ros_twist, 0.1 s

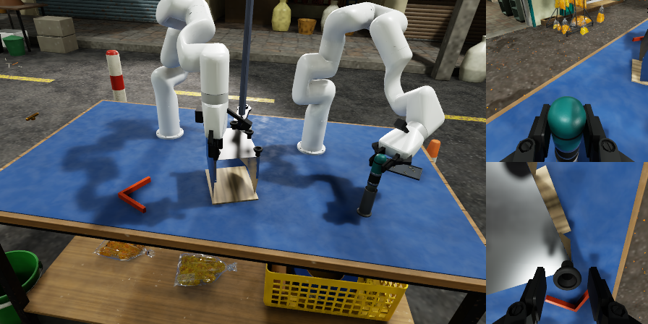R 520 -1 223, 0 1 -100, 100 0 0, 46. L 463 504 199, 66 -66 -34, -71 -71 0, 34. Camera 1356 195 705, -84 -11 -53, -15 99 4

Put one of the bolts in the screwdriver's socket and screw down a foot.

right_twist: {linear: {x: 0.023, y: 0.044, z: 0.134}, angular: {x: 0.32, y: -0.01, z: 0.00}}
right_gripper: {position: 0.062}
left_twist: {linear: {x: -0.003, y: 0.000, z: 0.144}, angular: {x: 0.00, y: 0.00, z: 0.00}}
left_gripper: {position: 0.000}
